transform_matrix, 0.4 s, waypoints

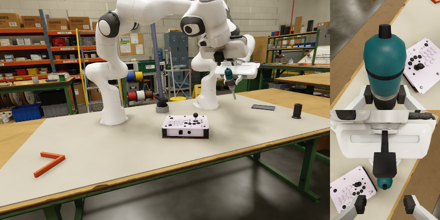R 564 138 1124, -28 50 -82, 87 50 0, 56. L 529 198 1029, 36 -62 -70, -87 -50 0, 33. Camera 1278 -384 1172, -91 29 -29, 32 95 -5
right matrix: -0.414 0.865 -0.283 0.564 0.710 0.501 0.495 0.138 0.570 0.004 -0.822 1.124; gripper: 0.056
left matrix: 0.348 -0.867 0.357 0.529 -0.606 -0.499 -0.620 0.198 0.716 -0.001 -0.699 1.029; gripper: 0.033

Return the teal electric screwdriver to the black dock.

right matrix: -0.412 0.865 -0.285 0.576 0.710 0.501 0.495 0.118 0.572 0.002 -0.821 1.158
left matrix: 0.372 -0.823 0.430 0.527 -0.566 -0.568 -0.597 0.235 0.736 -0.022 -0.677 1.029; gripper: 0.000
